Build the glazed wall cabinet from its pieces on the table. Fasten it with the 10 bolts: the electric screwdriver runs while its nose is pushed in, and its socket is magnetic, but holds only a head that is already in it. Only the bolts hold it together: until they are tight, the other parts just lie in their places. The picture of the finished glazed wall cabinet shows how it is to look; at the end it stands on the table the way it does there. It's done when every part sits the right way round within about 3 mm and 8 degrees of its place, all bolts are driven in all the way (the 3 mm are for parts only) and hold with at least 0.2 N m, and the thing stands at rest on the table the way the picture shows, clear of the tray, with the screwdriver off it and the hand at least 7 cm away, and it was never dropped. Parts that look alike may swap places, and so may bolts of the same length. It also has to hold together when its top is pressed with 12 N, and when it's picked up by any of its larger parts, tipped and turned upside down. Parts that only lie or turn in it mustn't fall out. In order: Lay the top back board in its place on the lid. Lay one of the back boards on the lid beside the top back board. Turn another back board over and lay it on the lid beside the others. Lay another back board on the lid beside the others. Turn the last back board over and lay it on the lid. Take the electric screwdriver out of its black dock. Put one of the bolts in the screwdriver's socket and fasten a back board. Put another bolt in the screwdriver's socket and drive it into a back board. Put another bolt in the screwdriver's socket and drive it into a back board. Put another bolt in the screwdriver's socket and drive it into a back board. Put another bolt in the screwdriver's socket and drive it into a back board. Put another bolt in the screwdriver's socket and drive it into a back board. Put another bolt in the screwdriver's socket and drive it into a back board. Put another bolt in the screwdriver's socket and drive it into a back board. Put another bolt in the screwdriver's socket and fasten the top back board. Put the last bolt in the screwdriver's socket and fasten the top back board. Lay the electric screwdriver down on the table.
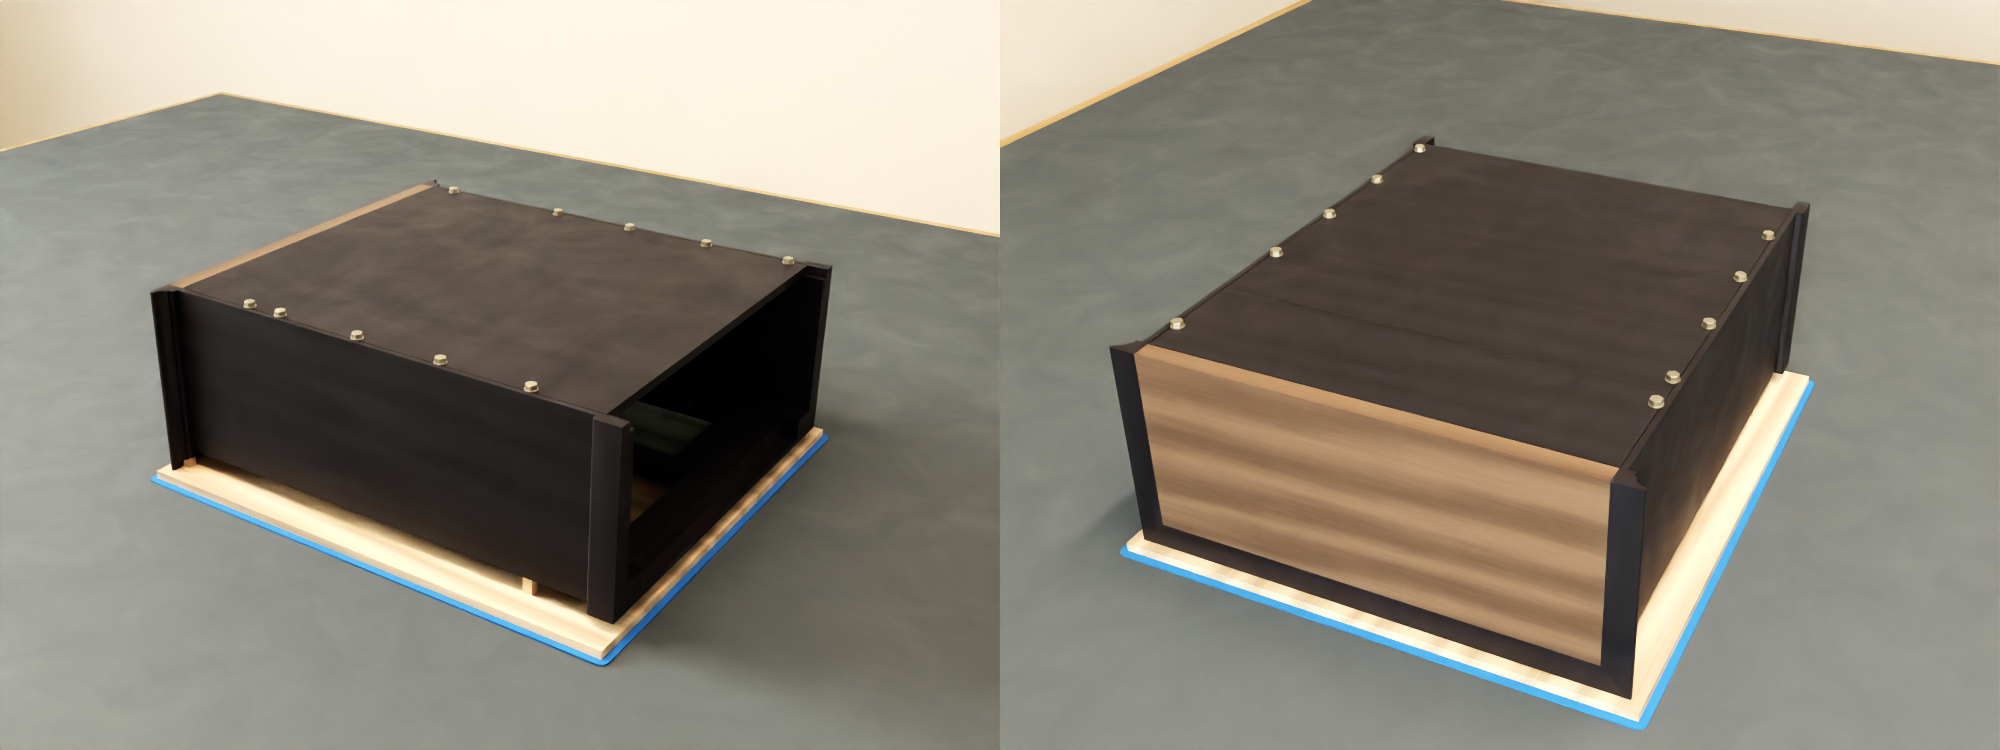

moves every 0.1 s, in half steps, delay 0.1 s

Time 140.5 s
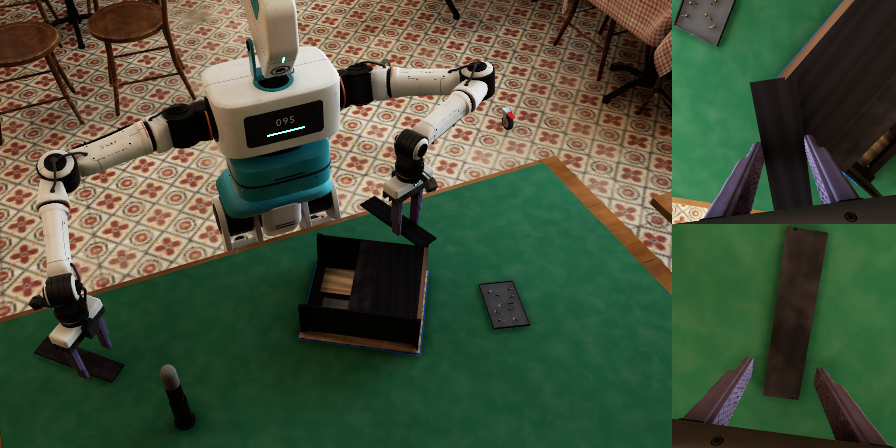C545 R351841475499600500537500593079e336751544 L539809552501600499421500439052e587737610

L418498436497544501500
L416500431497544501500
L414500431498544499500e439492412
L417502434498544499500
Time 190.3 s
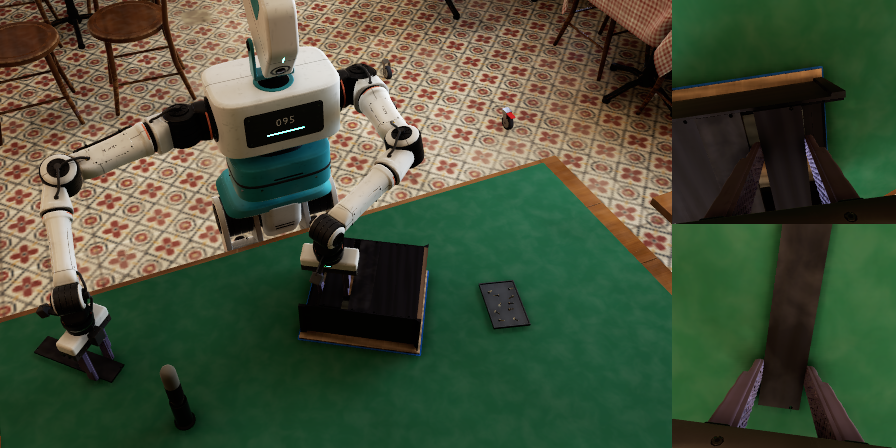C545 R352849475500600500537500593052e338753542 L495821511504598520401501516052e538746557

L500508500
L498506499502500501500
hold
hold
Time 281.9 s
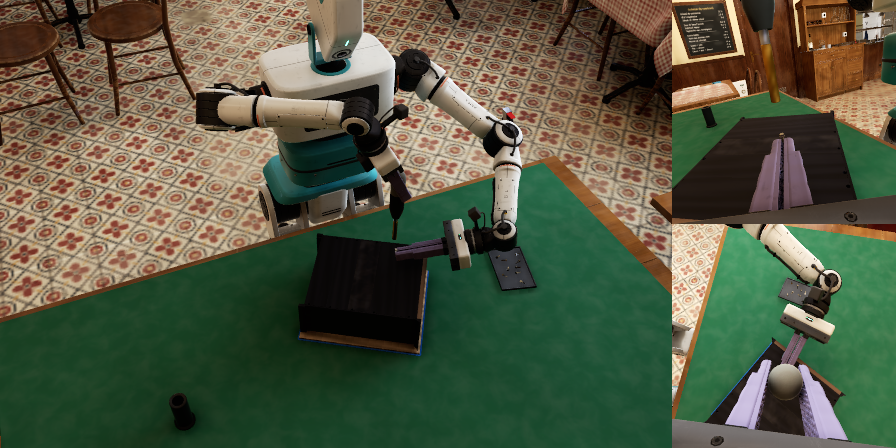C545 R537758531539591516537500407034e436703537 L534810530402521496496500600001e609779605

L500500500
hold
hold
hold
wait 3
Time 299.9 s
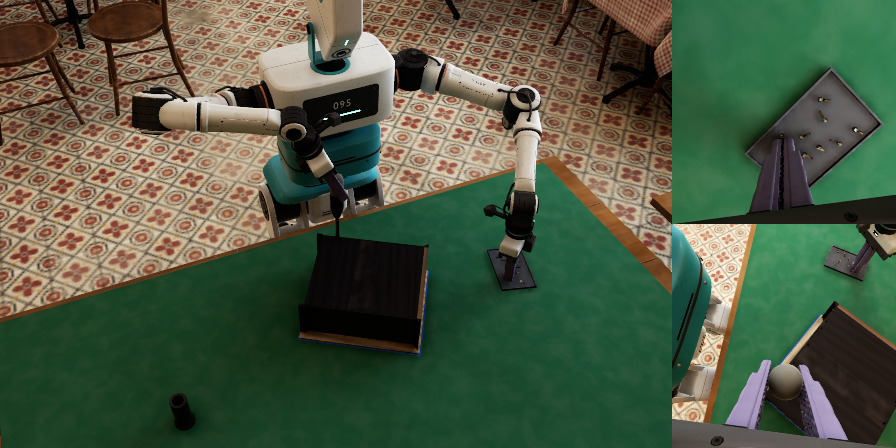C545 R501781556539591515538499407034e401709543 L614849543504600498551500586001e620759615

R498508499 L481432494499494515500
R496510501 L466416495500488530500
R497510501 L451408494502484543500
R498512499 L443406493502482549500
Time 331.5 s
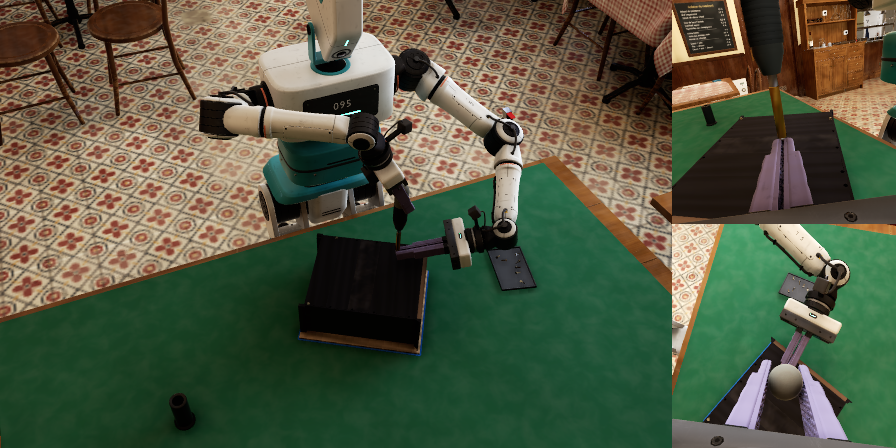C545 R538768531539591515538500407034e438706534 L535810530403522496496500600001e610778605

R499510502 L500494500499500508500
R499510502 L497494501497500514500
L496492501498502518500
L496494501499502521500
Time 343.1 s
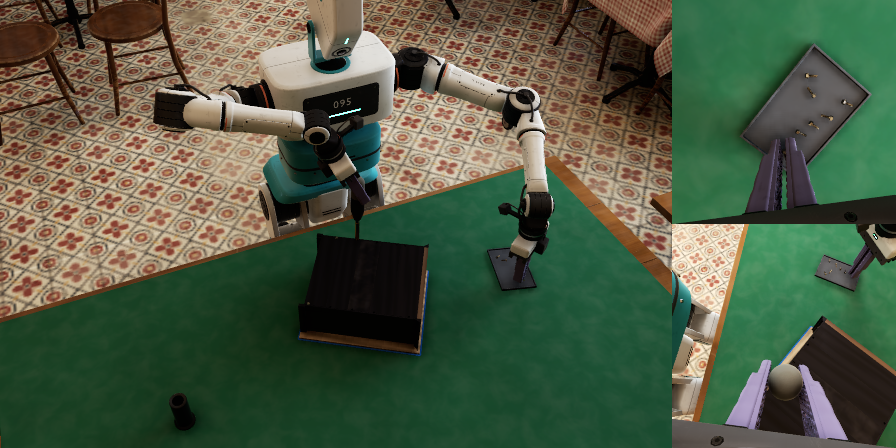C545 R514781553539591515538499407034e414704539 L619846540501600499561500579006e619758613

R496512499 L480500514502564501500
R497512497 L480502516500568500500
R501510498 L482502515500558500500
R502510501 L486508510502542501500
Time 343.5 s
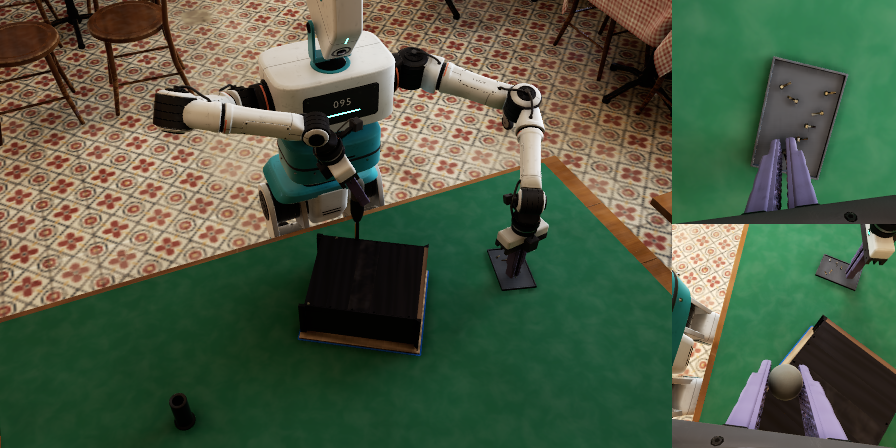C545 R513782553539591516538500407034e414705538 L615845543501600499591500542007e621757615

R501508504 L490518505502520501500
R499508504 L495522503500506500500
R496508501 L498512499
R494508498 L498502499500500500514
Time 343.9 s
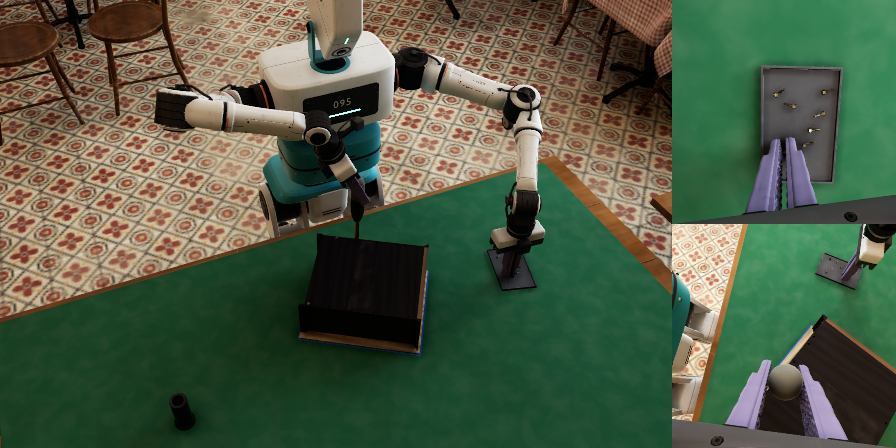C545 R514782554539591515537499407033e415704539 L613849545500600500596500528006e621759616

R497508497 L501500498500500500508
R501508498 L501500498
R504508501
R503508503
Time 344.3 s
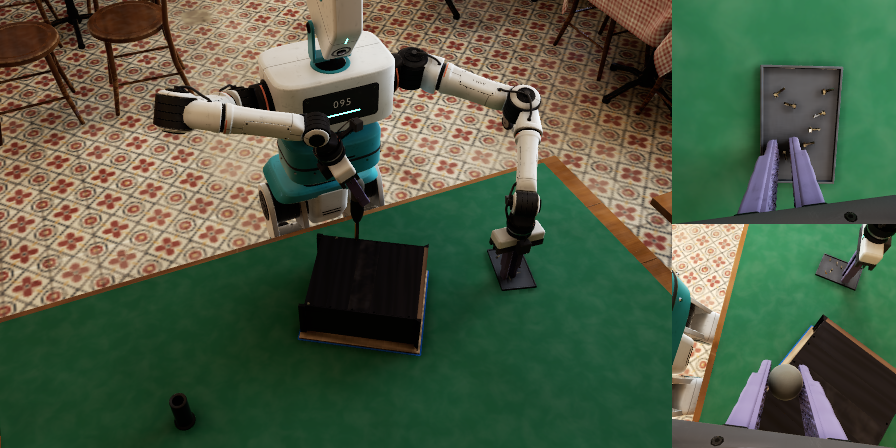C545 R514782553539591516538500407033e414705538 L613849544500600500596500528020e620759616

R499508502
L500496500
R498508499 L501484498
R500508500 L503476492
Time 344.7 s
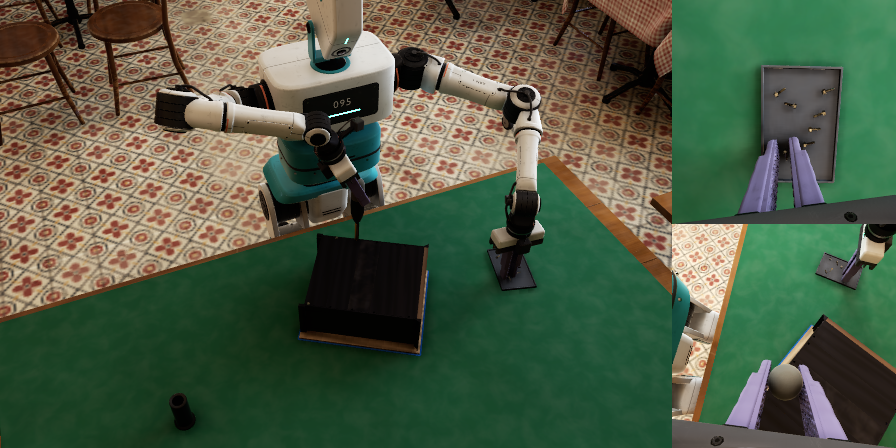C545 R514783553539591515538500407033e415704538 L613848544500600500596500528014e621759616

R500510500 L506478483498500499500
L507482473496500501497
L509482467496500499500
L507484473496500499507
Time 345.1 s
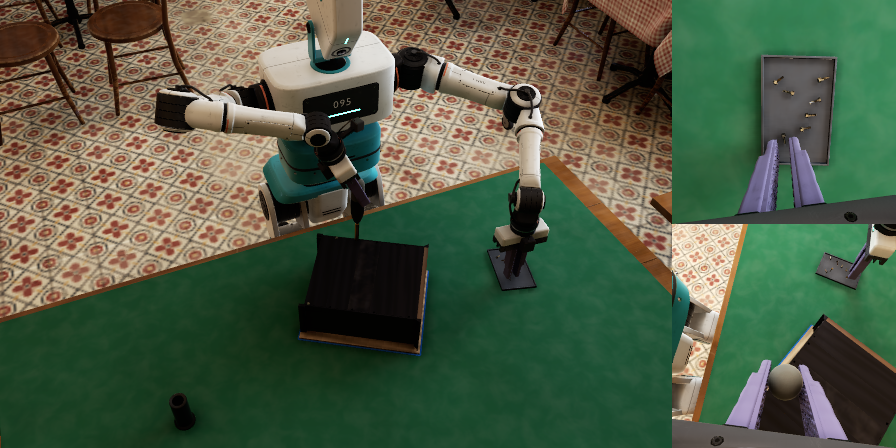C545 R514783553538591515538500407033e415705538 L615843540500600498596500528014e620757615

R500508500500500500500 L503492486
hold
hold
R497510501
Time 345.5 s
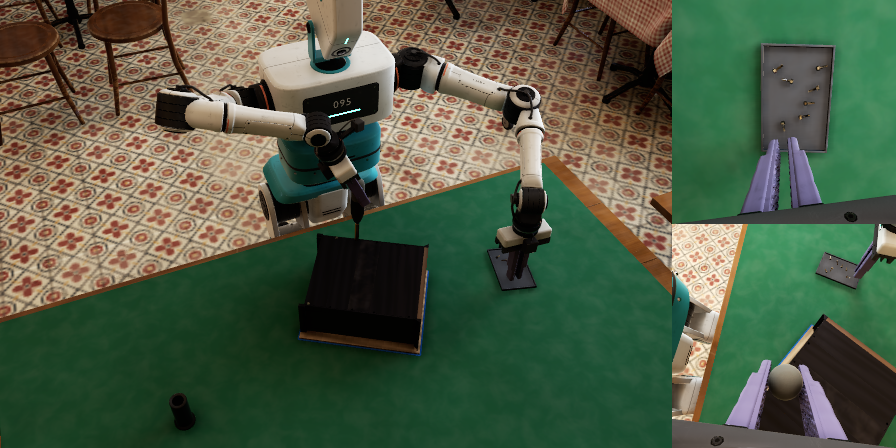C545 R514783553538591515537500407033e415704538 L615841537501600496596500528011e619757612

hold
hold
R498510499
hold
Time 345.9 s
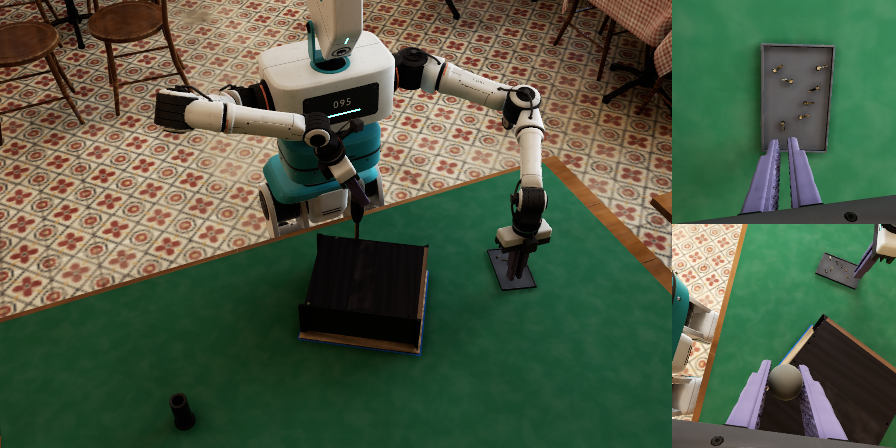C545 R514783553539591515537500407033e415705538 L615841537501600496596500528011e619757613

hold
hold
hold
hold
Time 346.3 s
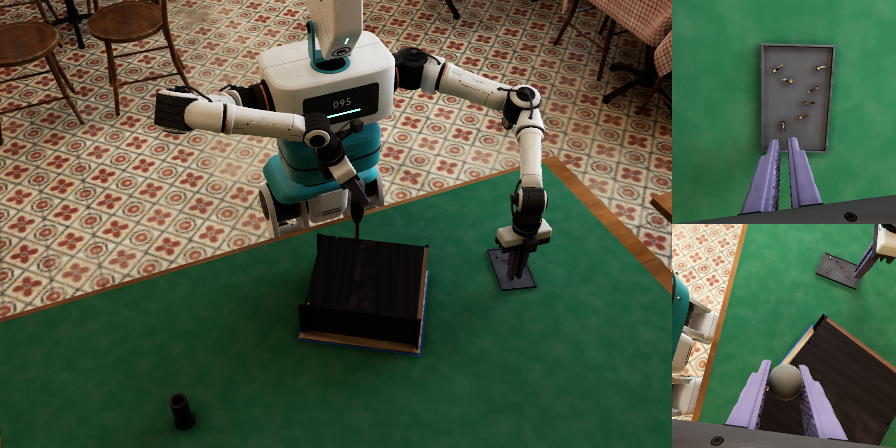C545 R514783553539591515537500407033e415705538 L615841537501600496596500528011e619757613

hold
hold
hold
hold
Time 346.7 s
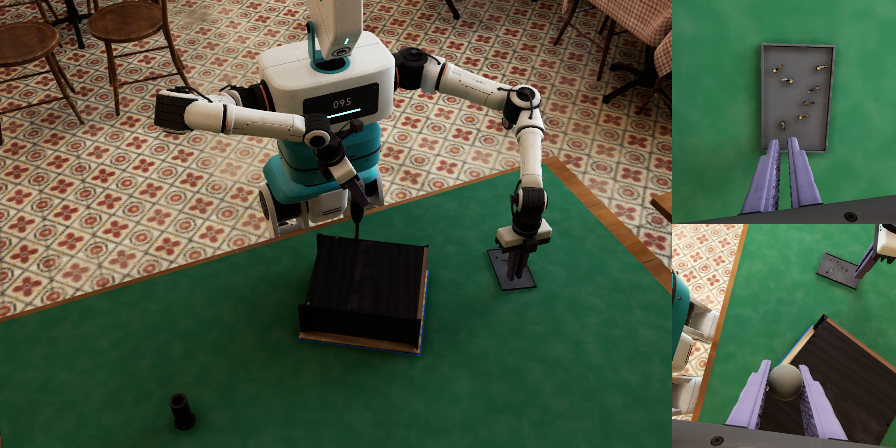C545 R513783553539591516538500407033e415705538 L615841537501600496596500528011e619757613

hold
R497506501
R497502501
R497498501
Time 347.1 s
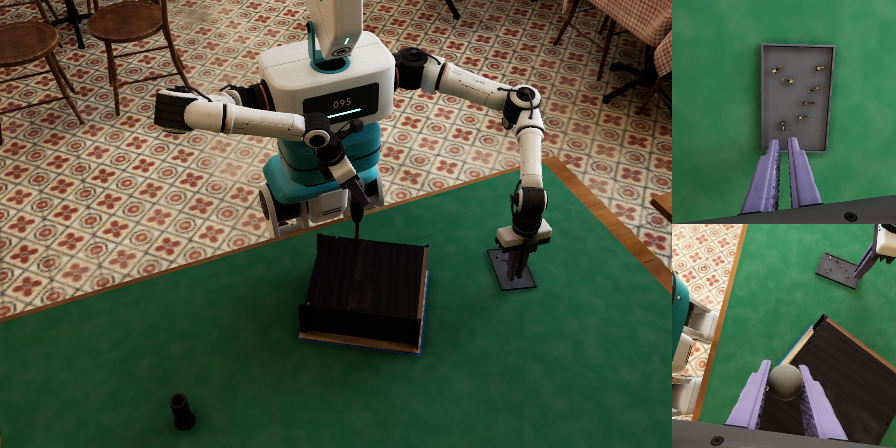C545 R513783553539591515538500407033e415705538 L615841537501600496596500528011e619757613

hold
hold
hold
hold
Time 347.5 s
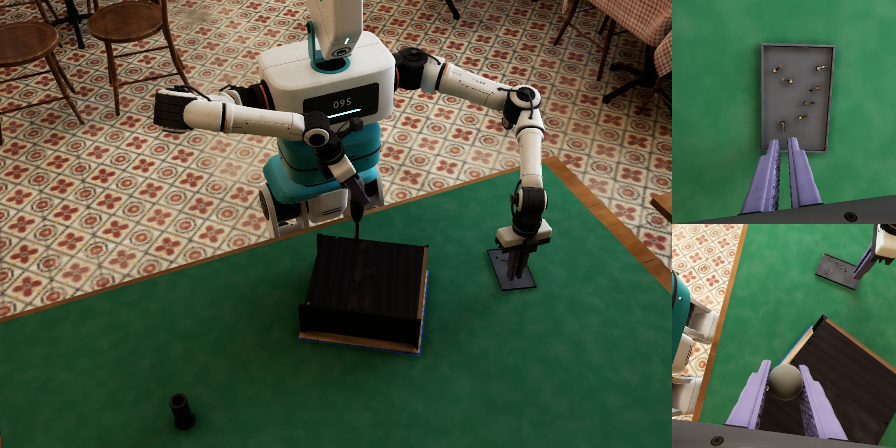C545 R513782553539591515538499407033e414705538 L615841537501600496596500528011e619757613

hold
hold
hold
hold
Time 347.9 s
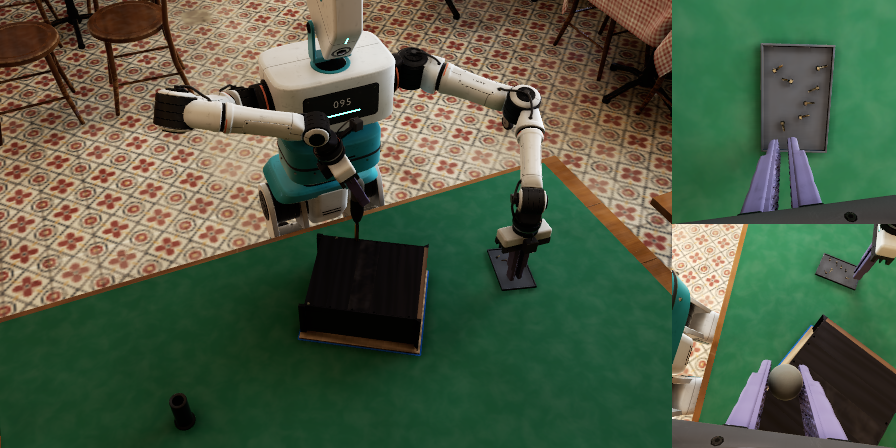C545 R513782553539591515538499407033e414705538 L615841537501600496596500528011e619757613

hold
hold
R499502502 L500502500
R500494500 L499510504500498500500
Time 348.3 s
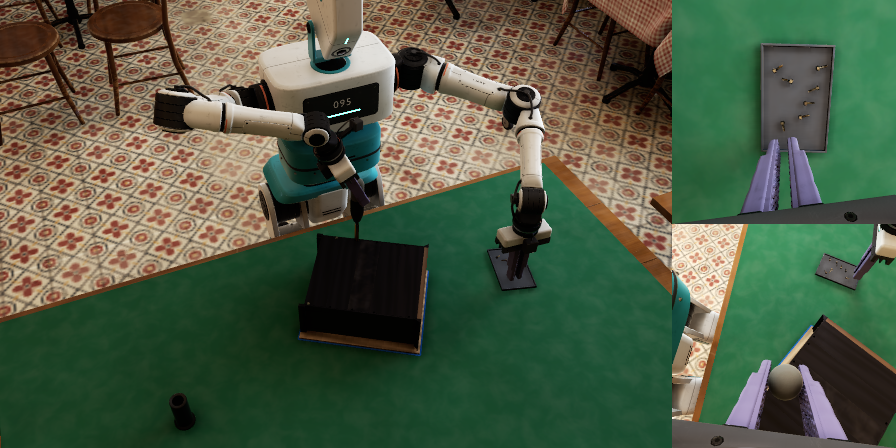C545 R513782553539591515538499407033e414705538 L615841537501600496596500528011e619757613

R500484500 L499520510
R500472500 L498522512
R500468500 L497518509
R500474500 L498516506
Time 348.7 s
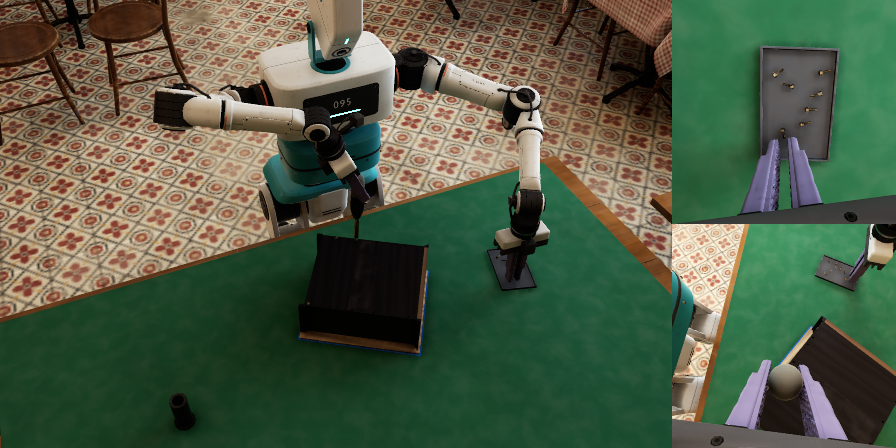C545 R513779553538591515538500407033e414704539 L615845539501600496596500529011e620758614

R500480500 L499512502
R500488500 L500510500
L499508502
L499506502
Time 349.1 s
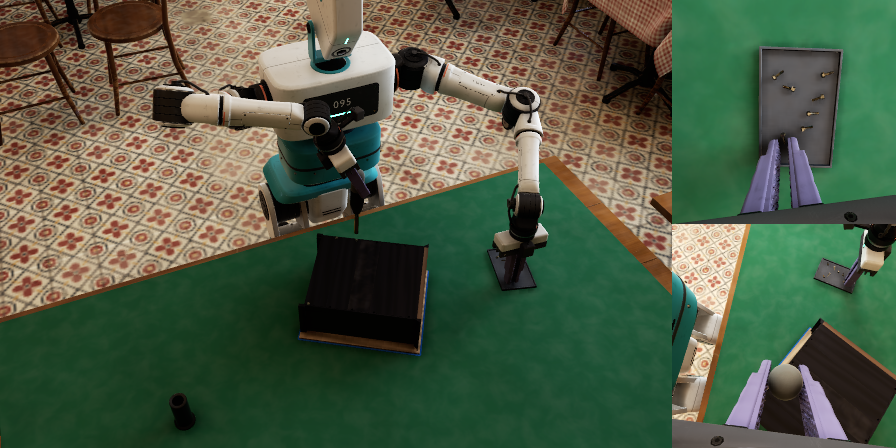C545 R513775553538591515538500407033e414703540 L615848540501600496596500529011e620759614

L500504500
L500506500
L500506500
L500506500500498500489
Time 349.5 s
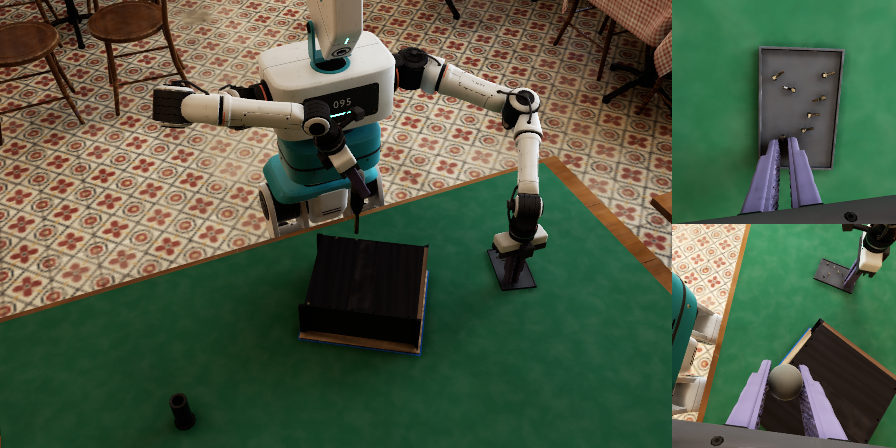C545 R513775553538591515538500407033e414703540 L615849540501600496596500529011e620759614

hold
hold
hold
R500498500
hold
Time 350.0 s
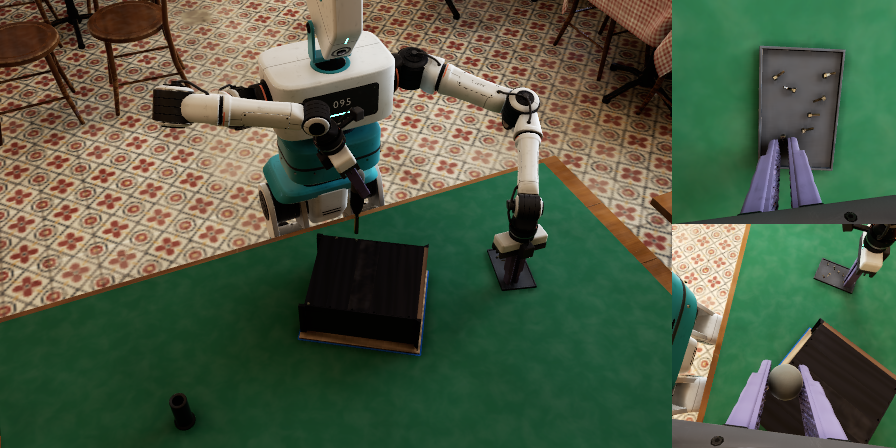C545 R513775553538591515538500407033e414703540 L615849540501600496595500530011e619759614

hold
hold
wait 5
L499498502
L497474501
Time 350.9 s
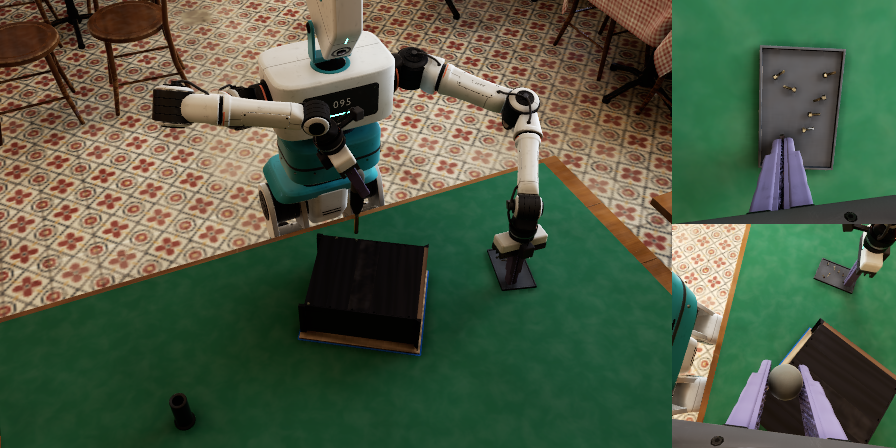C545 R513775553538591515538500407033e414703540 L615849540501600496595500530001e619759614

L492446499500494506500
L477426499501480522500
L463418496502468537500e506474508
L454414493506462544500
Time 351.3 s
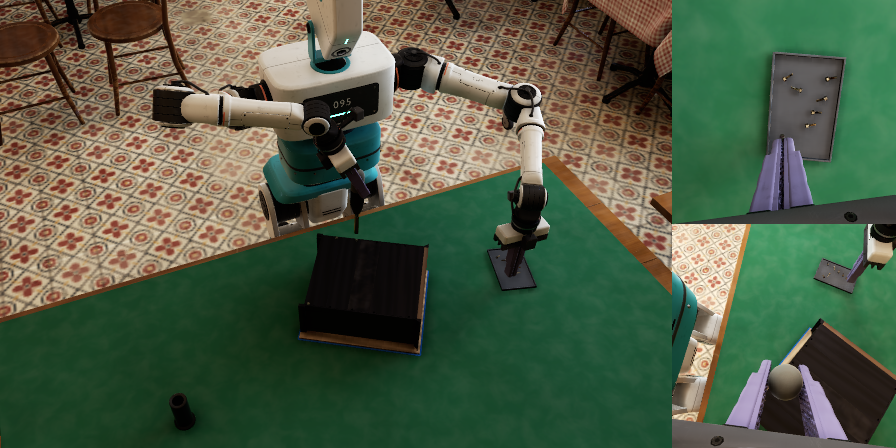C545 R513775553538591515538500407033e414703540 L612839540494600496593507537001e621756616

L448414493510460546500
L438428496512462544500
L427444496514464545500
L413462494518466546500
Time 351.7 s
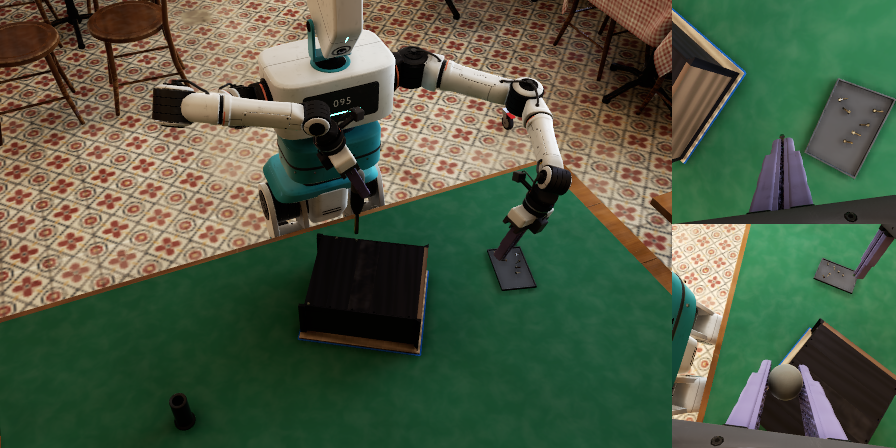C545 R513775553538591515538500407033e414702540 L600821538462593496571532563001e621753616

L402476490523468546500
L395486485525468544500
R504494495 L393488485527470545500
R521484482 L394488487529474546500e489530483
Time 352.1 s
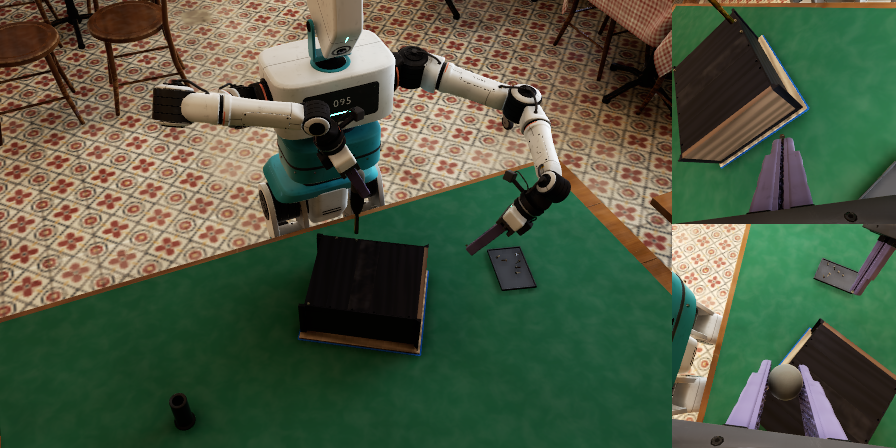C545 R513775553538591515538500407033e414702540 L579815536434575496539538584001e620757613

R539472467 L395490485529476546500
R556460454 L396488484531478544500
R567452445 L398486484534482543500
R568456443 L406488485535486541500
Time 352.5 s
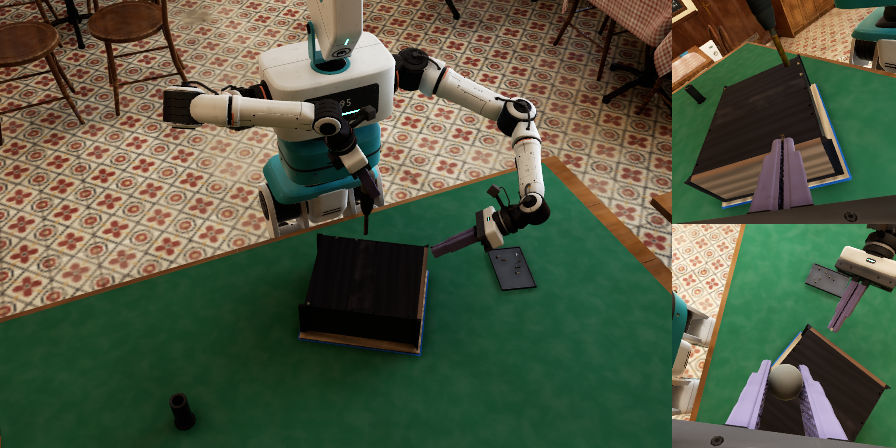C545 R521770546538591516538500407033e421702538 L555812533413549496510525596001e616765609

R565462446 L420490488530488537500
R553466455 L439492492522492529500
R539474465 L460494495515494518500
R524492479 L480496497508498509500
